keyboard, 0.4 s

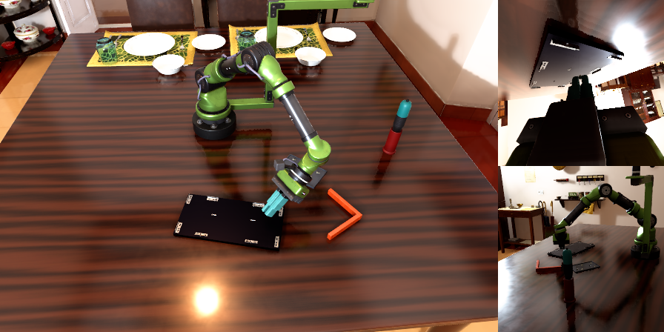R 56 806 634, -62 68 -39, 53 -1 -85, 6. Camera 865, 0 70 71, 100 0 0

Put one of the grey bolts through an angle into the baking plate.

> d4 f4 s29 i9 e20 l24 x6
